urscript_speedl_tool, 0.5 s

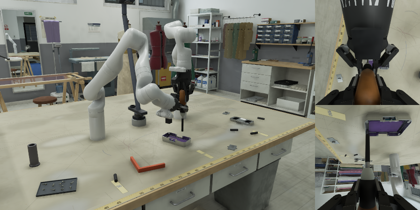R 130 369 1266, 55 42 72, -79 0 61, 30. L 132 307 1269, -1 100 -1, -79 0 61, 36. Camera 599, 0 27 96, 100 0 0

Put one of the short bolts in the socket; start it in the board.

speedl(in_tool([0.001, 0.000, 0.001, 0.00, 0.00, 0.00]), a=5) # right
rq_move(83) # right
speedl(in_tool([0.000, 0.000, 0.000, 0.00, 0.00, 0.00]), a=5) # left
rq_move(195) # left
